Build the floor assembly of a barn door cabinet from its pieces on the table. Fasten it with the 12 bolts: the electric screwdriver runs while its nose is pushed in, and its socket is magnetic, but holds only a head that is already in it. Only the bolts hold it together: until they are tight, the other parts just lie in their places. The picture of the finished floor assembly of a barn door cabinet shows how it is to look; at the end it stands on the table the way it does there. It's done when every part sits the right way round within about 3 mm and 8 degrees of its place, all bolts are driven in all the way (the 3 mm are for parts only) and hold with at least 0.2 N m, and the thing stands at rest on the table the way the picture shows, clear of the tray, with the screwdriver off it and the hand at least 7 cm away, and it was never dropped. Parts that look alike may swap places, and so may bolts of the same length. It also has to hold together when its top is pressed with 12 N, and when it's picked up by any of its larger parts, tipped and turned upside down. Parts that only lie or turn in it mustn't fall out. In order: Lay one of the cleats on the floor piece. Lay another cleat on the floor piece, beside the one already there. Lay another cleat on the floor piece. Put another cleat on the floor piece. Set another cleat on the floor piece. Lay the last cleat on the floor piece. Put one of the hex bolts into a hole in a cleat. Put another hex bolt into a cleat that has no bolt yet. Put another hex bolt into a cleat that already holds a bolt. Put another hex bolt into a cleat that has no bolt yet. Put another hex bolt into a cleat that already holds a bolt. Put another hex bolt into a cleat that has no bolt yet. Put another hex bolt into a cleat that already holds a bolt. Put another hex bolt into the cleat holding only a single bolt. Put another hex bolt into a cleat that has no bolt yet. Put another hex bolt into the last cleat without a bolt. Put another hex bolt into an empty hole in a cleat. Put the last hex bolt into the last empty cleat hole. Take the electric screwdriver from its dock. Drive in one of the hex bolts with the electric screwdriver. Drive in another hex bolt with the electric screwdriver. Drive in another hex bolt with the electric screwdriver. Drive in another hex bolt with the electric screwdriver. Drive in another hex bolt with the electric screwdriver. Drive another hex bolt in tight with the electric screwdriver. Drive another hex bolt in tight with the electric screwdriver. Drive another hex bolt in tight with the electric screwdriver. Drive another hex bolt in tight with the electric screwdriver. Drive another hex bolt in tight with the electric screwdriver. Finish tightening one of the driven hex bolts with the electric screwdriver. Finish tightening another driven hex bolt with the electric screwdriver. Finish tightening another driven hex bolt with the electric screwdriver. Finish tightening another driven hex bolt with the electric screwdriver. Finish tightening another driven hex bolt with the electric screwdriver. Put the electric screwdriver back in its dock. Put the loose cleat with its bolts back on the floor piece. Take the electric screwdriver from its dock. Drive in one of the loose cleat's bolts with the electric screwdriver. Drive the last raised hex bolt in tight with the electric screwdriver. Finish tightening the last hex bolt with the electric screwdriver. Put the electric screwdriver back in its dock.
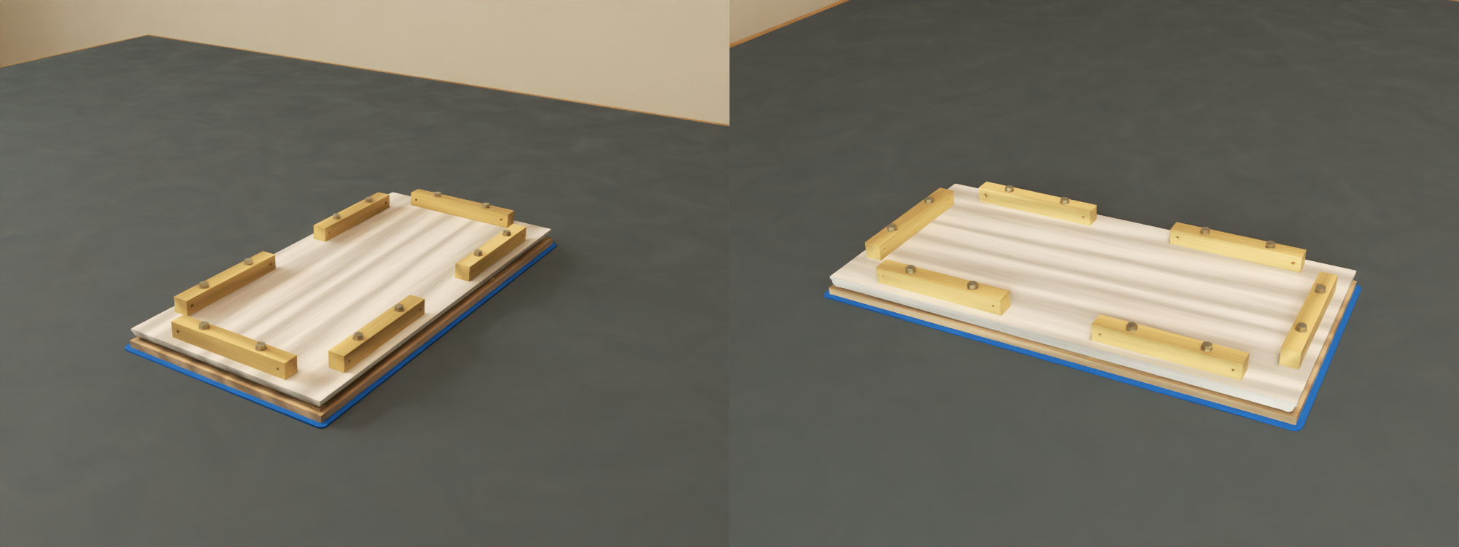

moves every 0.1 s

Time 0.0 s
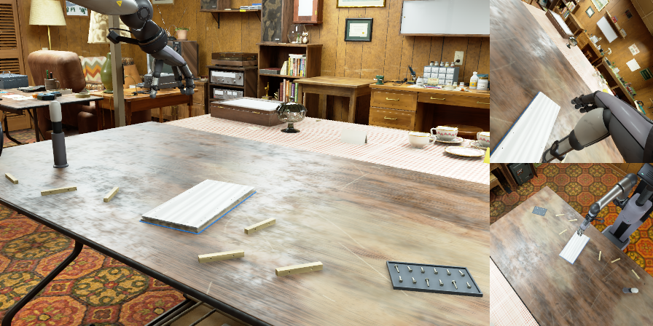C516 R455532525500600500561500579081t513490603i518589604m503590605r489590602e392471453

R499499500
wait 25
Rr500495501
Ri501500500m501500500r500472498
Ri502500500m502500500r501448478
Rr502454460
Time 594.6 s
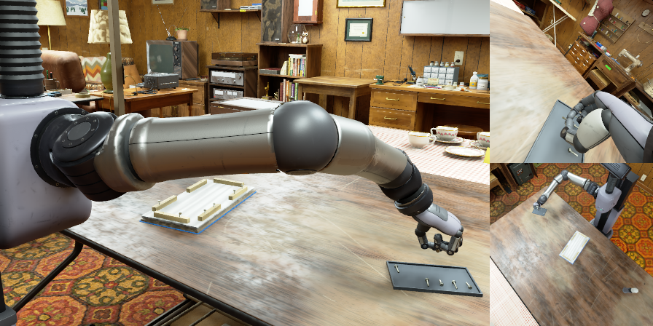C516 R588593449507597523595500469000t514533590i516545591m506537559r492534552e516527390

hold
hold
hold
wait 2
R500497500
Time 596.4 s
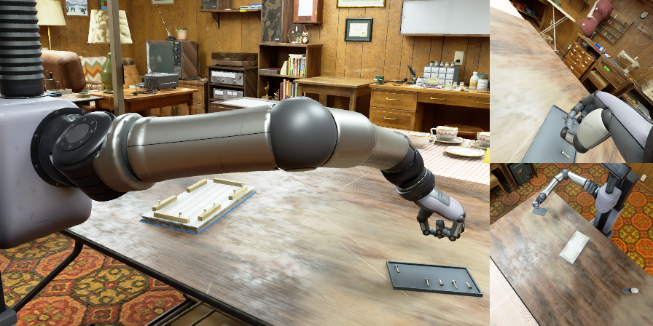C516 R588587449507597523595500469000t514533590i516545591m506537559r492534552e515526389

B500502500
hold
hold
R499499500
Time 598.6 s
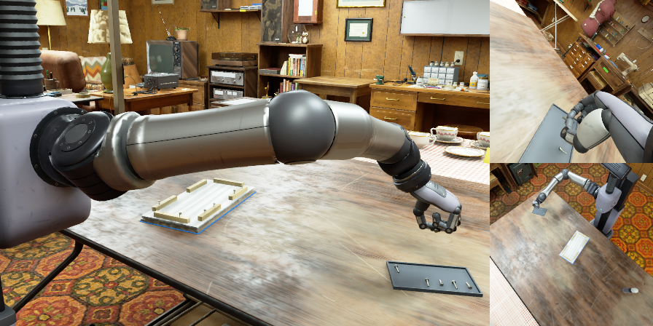C516 R586584450504599516595501470000t514533590i516545591m506537559r492534552e515524392

R464490516480494506500
R455492519479492506500
R448494522480490505500
R444495524481488504500
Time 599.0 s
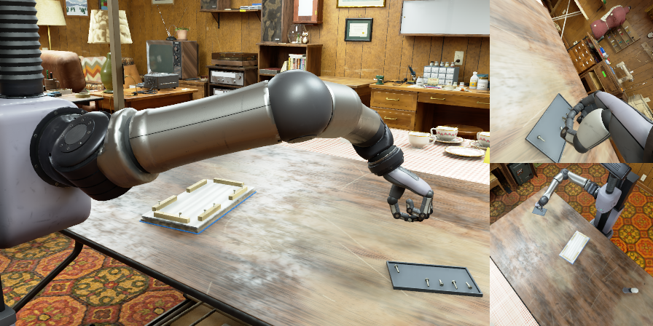C516 R576582454498600497597501476000t514533590i516545591m506537559r492534552e514518398

R442496524483487503500
R442497523484486503500
R442499524486484502500
R442500525487483501500
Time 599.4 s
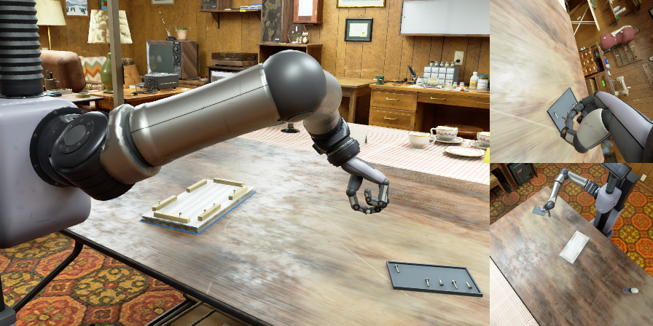C516 R556581461497597476600501492000t514533590i516545591m506537559r492534552e513512404

R441501525488481501500
R441501525489480500500e495489524
R441502524489479500500
R442502523490478499500
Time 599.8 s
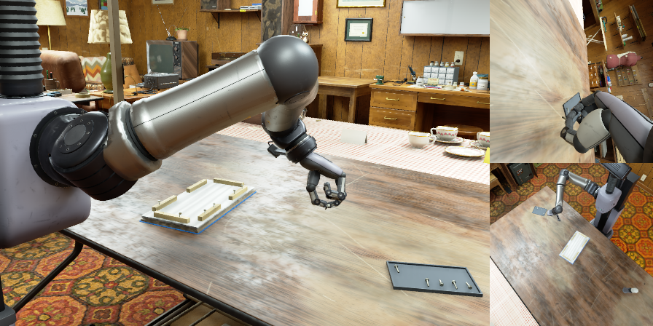C516 R538581469503593464599501513000t514533590i516545591m506537559r492534552e512508411

R444503523491477498500
R446502522492477498500
R449502520493476498500
R451503519493476498500
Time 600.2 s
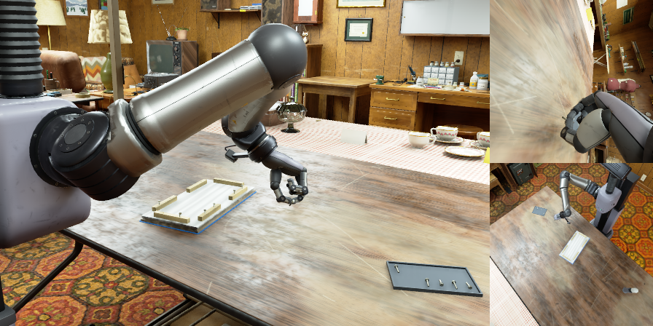C516 R522582476515589458593501537000t514533590i516545591m506537559r492534552e509504420

R453504518494475497500
R454504518495475497500
R456503518495475497500e489495524
R458503517496475497500
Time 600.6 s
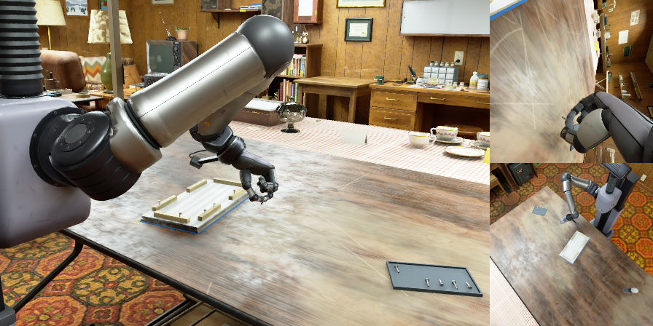C516 R508583481530586458580502560000t514533590i516545591m506537559r492534552e505502429

R460503515496475497500
R462503515497475497500
R463502514497475497500
R465503513497475497500
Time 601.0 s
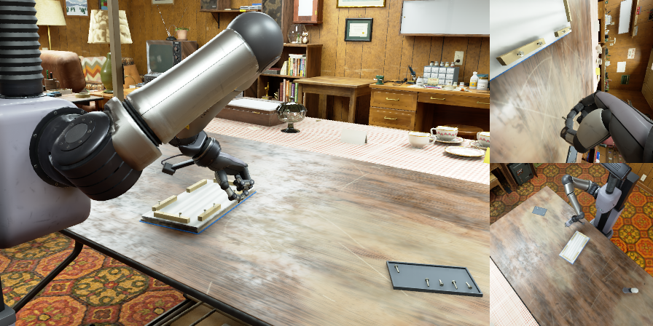C516 R497584486543583465561502579000t514533590i516544591m506537559r492534552e501500435

R466503512498475497500
R468503512498475497500
R469504512498475497500
R471503512499475497500e493500512
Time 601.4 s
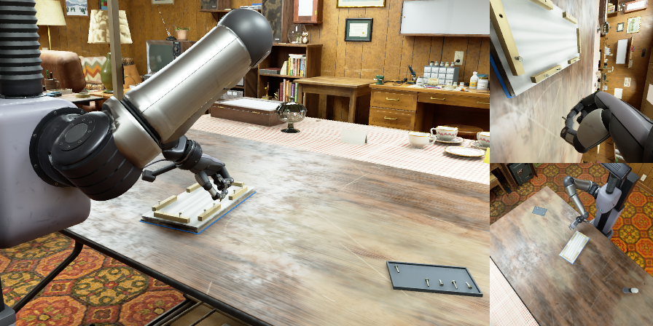C516 R489585490553581474540502591000t514533590i516544591m506537559r492534552e498499440

R471504512499475497500
R472503511500475497500
R472504510500475497500
R474503510500475497500
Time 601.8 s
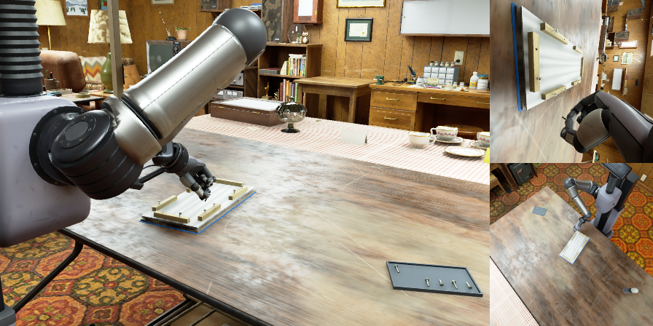C516 R479586495561578491511502599000t514533590i516544591m506537559r492534552e496499443

R475503509500475497500e498501503
R477503508500475497500
R478502508500474497500
R479502507501474497500
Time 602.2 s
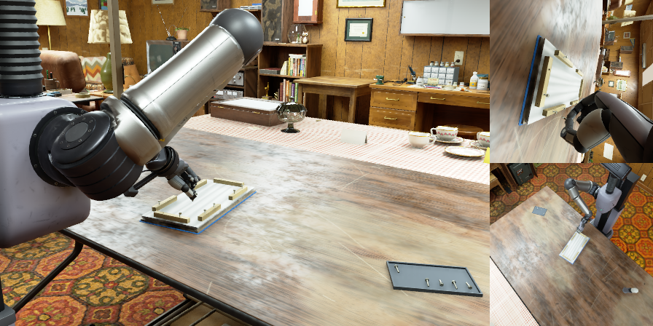C516 R473587498564577506488502599000t514533590i516544591m506537559r492534552e495499444

R480502507501474498500
R481503507501475498500
R482502506501475498500e507503495
R483502506501475498500
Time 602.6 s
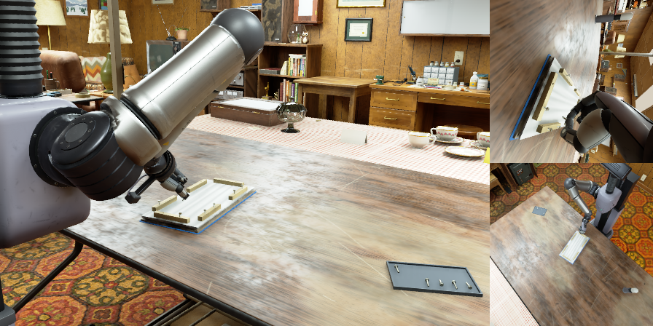C516 R467588501562575524461502592000t514533589i516544591m506537559r492534552e495499444

R484501505501474498500
R486502504501474498500
R487502504501474498500
R487503503502475498500
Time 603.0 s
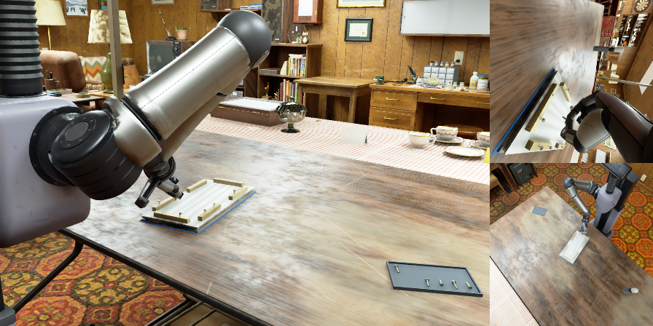C516 R462589503553573543435503576000t514534589i516544591m506537559r492534552e498500441

R487502504502475499500e514510488
R488502504502475499500
R490502504502475499500
R491502502502474499500
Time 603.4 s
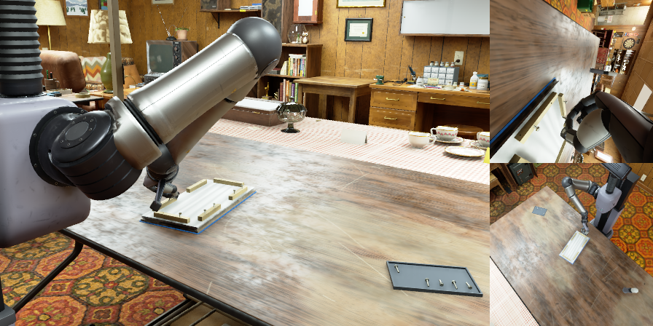C516 R458589505540571558417502555000t514534589i516544591m506537559r492534552e502503437

R493503501501474499500
R494503501501474499500
R495503501502475499500
R495503501502475500500
